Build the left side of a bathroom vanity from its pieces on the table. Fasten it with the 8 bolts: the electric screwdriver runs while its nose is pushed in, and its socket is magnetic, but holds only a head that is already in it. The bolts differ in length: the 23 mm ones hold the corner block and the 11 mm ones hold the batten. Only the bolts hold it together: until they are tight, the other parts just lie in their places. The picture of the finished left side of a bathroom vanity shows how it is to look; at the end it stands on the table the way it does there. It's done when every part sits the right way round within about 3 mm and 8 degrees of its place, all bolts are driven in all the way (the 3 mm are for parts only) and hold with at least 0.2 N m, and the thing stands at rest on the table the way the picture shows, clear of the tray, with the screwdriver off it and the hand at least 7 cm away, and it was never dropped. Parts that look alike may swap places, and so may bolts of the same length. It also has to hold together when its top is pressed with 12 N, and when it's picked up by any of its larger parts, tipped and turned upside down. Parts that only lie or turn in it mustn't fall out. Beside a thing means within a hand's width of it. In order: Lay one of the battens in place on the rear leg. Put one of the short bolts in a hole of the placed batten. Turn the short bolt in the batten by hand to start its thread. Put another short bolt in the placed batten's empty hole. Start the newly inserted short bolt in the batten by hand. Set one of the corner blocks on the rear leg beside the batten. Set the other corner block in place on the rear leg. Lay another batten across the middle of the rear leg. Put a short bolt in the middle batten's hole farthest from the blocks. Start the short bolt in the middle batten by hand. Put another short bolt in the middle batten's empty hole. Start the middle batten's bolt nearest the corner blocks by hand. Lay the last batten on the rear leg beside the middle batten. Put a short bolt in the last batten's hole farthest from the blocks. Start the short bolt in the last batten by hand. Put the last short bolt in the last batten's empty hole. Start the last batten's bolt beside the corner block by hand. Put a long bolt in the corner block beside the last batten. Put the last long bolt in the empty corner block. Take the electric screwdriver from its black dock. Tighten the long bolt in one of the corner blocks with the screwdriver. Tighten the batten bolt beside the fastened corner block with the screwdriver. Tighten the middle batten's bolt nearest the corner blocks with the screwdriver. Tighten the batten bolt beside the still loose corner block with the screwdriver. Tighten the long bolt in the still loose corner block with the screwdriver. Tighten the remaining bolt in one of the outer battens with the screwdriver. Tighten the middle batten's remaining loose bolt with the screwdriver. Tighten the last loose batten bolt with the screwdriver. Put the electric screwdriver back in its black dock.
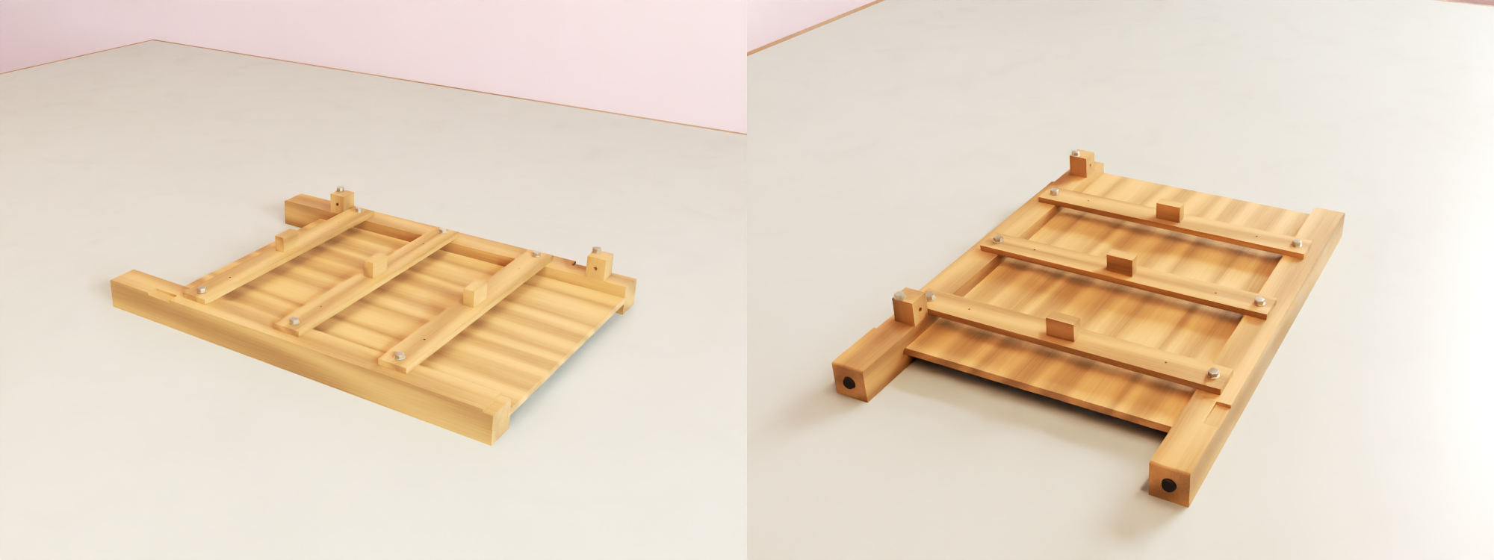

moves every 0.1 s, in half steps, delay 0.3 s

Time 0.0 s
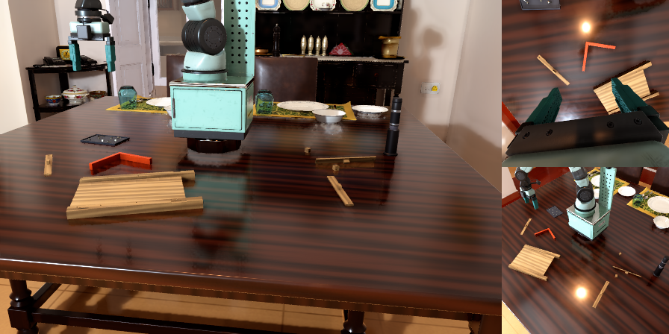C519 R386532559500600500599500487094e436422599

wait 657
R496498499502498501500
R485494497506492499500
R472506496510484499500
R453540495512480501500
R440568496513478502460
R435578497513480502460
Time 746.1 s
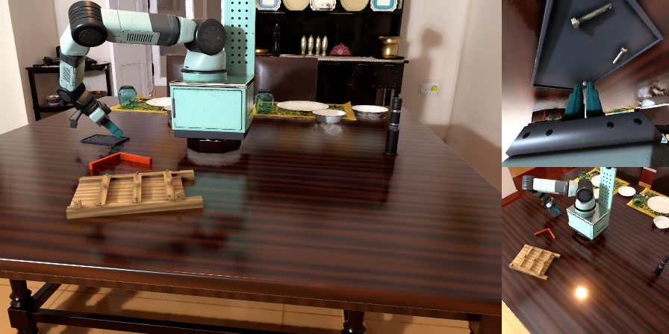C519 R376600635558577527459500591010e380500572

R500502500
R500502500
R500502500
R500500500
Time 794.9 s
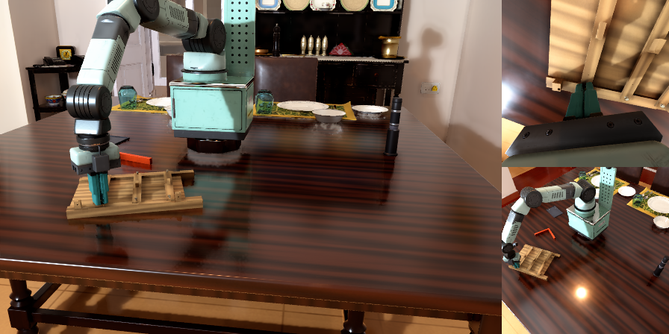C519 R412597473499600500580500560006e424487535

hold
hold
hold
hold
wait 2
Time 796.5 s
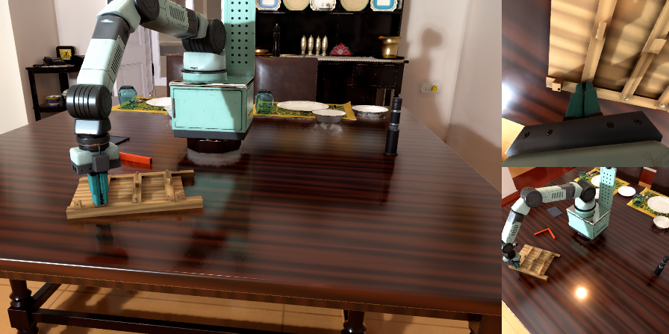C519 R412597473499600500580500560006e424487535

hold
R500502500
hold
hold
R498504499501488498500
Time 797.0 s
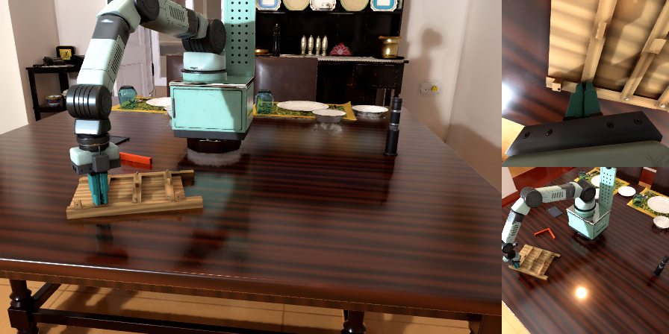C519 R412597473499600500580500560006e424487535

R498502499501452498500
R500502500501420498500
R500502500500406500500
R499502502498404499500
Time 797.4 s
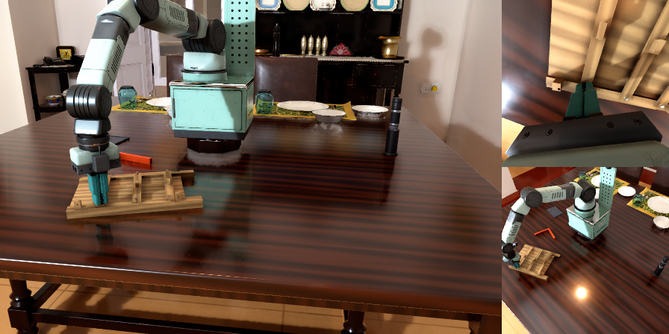C519 R412597473500600501575499566006e423488536

R500502500499406497500
R500502500501404498500
R500502500500404500500
R500502500498404499500
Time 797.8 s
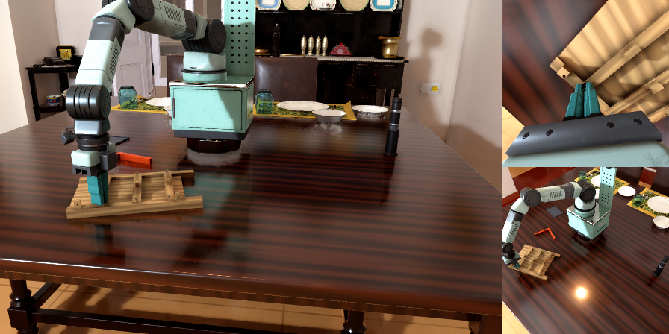C519 R412597473500600501515499599006e418490537

R500502500498404499500
R500500500498404499500
R500500500501404498500
R500502500501404498500
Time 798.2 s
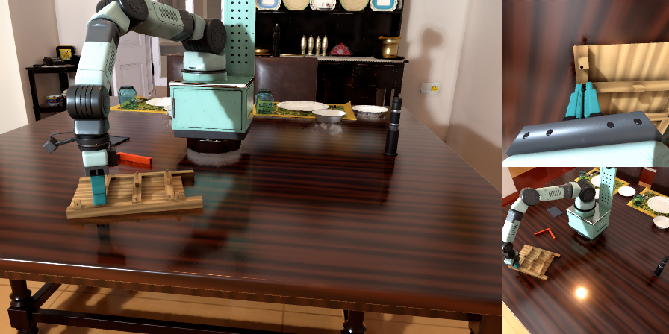C519 R412597473500600501447499585006e414492539

R500502500498420499500
R500502500498482499500
R500502500500554500500
R500502500502590501500
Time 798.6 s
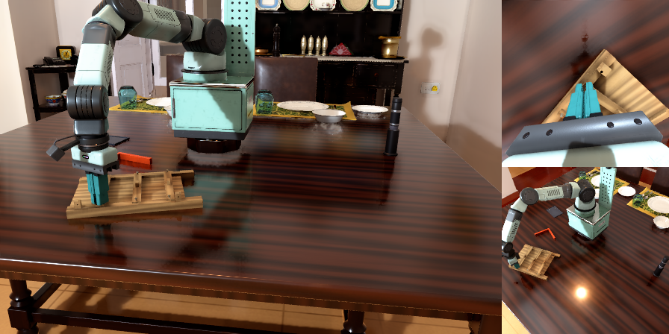C519 R412597473500600501405499530006e410494541

R500502500501598503500
R500502500501598503500
R500502500499598502500
R500502500499598502500
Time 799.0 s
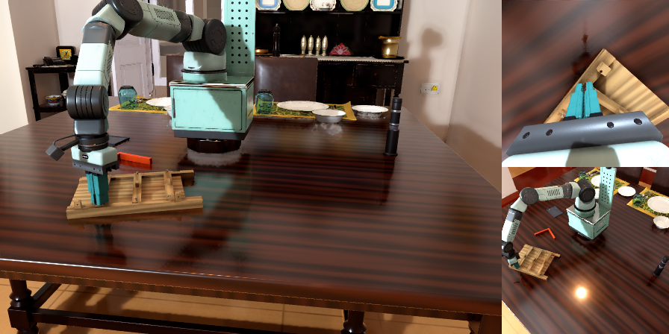C519 R412597473500600501422499563006e413492539

R500500500502596501500
R500502500502594501500
R500502500501596503500
R500502500499596502500
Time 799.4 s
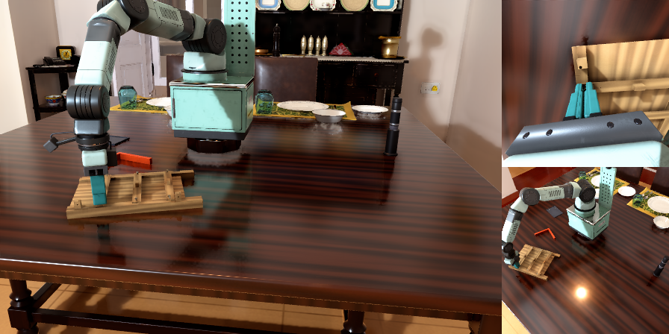C519 R412597473500600501483499598006e418490538

R499500502500596500500
R499502502502596501500
R500502500502594501500
R500502500501594503500
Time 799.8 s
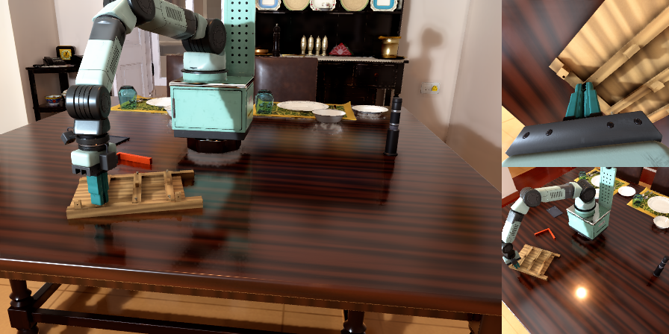C519 R412597473500600501552500585006e422488536

R500500500501596503500
R500502500500596500500
R500502500500594500500
R500502500499596502500
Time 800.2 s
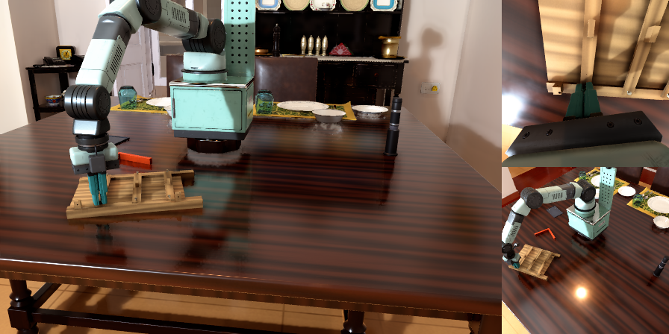C519 R412597473500600501598500522006e428487534

R500500500501596503500
R500500500502596501500
R500502500500594500500
R500502500499596502500
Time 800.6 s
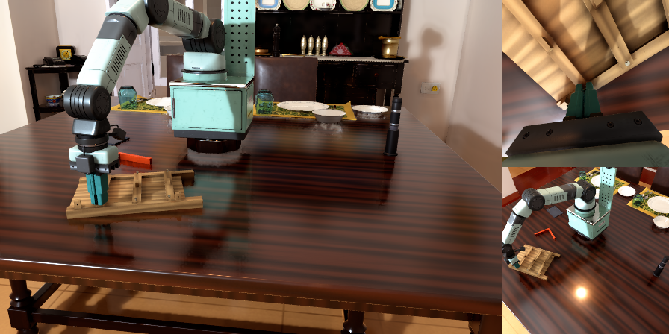C519 R412597473500600501588501453006e433487532

R500502500501596503500
R500502500501596503500
R500502500499594502500
R500502500499596502500
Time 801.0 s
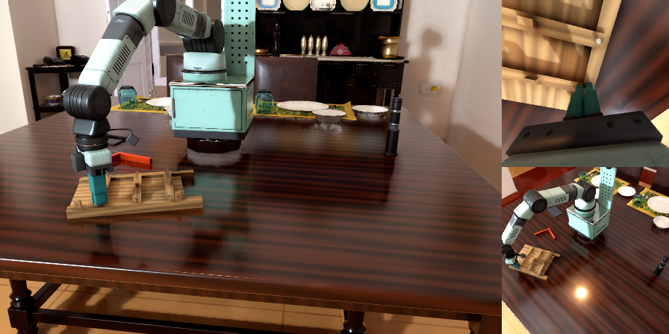C519 R412597473500600501544501410006e438488530

R500502500500596500500
R500502500500596500500
R500502500501596503500
R500502500501596503500
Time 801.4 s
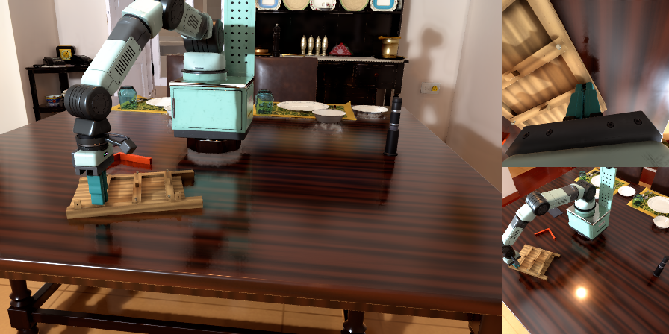C519 R412597473500600501476501403006e443489529

R500500500499594502500
R500502500499594502500
R500502500502594501500
R500502500502596501500
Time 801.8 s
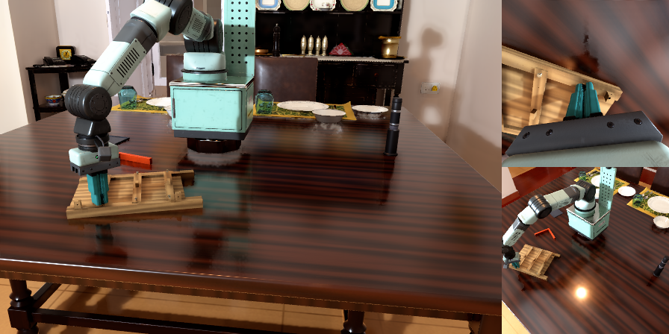C519 R412597473500600501418500443006e448491528

R500502500499594502500
R500502500499594502500
R500500500502570501500
R500500500502530501500
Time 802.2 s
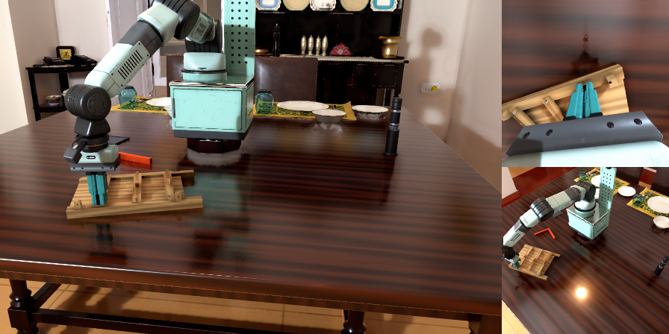C519 R412597473500600501401500511006e452493527

hold
hold
hold
R500500500500500500500
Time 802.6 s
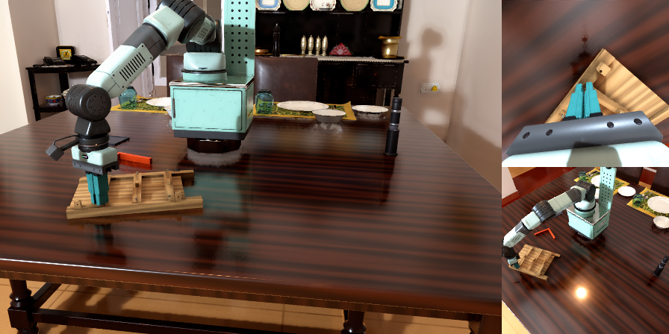C519 R412597473500600501413499550006e454494527

hold
R500500500500500500514
hold
hold
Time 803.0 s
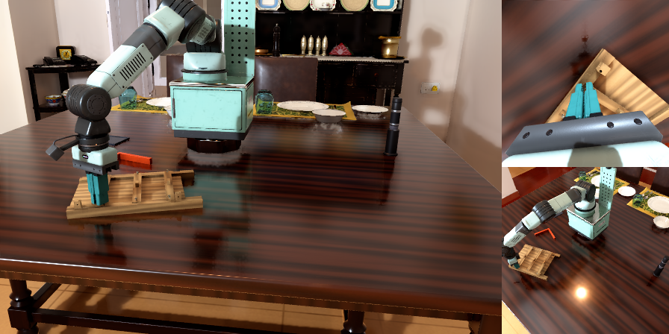C519 R412597473500600501413499550006e454494527

hold
hold
hold
hold
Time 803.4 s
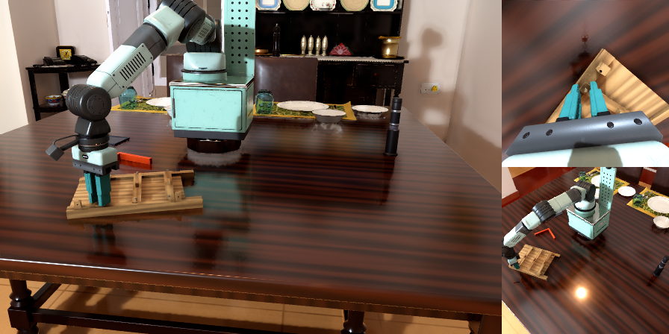C519 R412597473500600501413499549020e454494527

hold
hold
hold
hold
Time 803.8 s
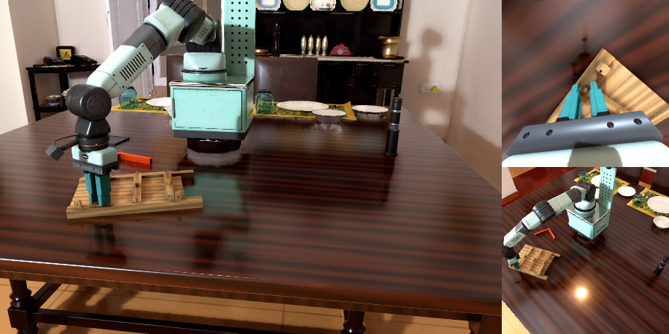C519 R412597473500600501413499549020e454494527

hold
hold
hold
hold
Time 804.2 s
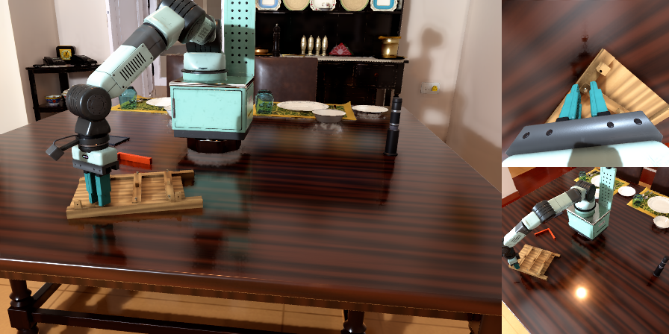C519 R412597473500600501413499549020e454494527

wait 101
R499492502
R498466506501502498500
R493444522503504495500
R481440550506510492500
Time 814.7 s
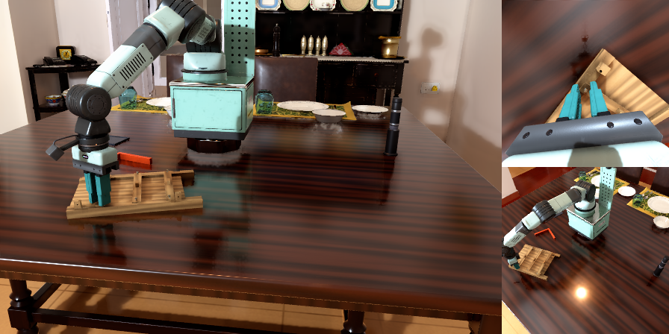C519 R412597473500600501413499549020e454494527

R467448574509516487500
R464456586510518485500
R465466592509516487500
R466472598508514488500
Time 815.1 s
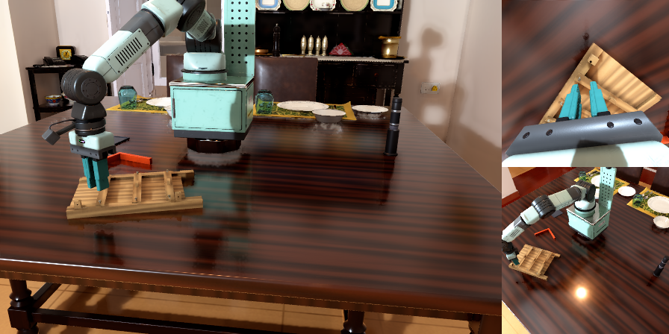C519 R408585483506600505417502556020e452482530

R462478600508514488492e469464520
R461484599508512488500
R458488599507512490500
R460490596507512490500
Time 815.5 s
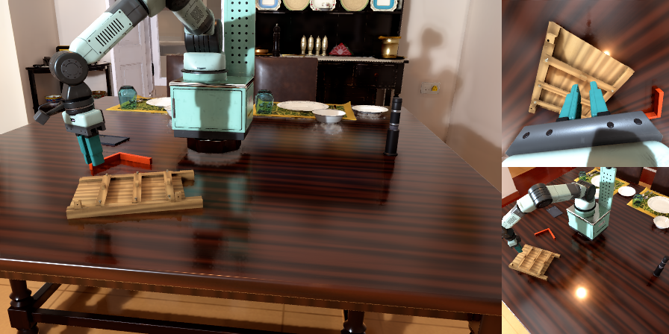C519 R402579500515599508423506564020e445472534

R462492597508510491500
R466492598507510493500
R467494600506510492500
R467496600506510492500
